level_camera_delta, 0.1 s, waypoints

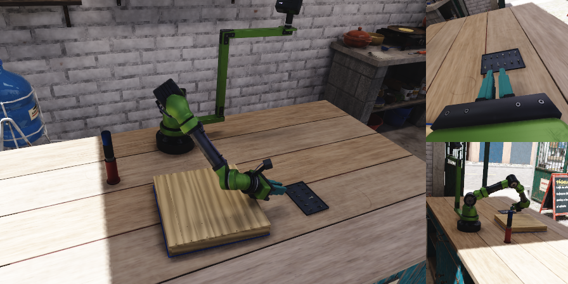R 256 681 777, 82 45 36, 41 0 -91, 13. Camera 751, 3 55 84, 100 -5 0

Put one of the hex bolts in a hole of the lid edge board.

R513509519499500500500
